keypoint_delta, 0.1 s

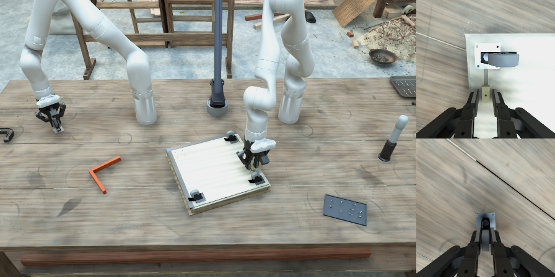R -679 1007 1176, 0 100 0, -82 0 -57, 15. L 167 987 905, 1 100 0, -94 1 -35, 24. Camera 1812, 0 69 73, 100 0 0

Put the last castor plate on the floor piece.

R502491498487500493511500509 L502486499500500501500500501
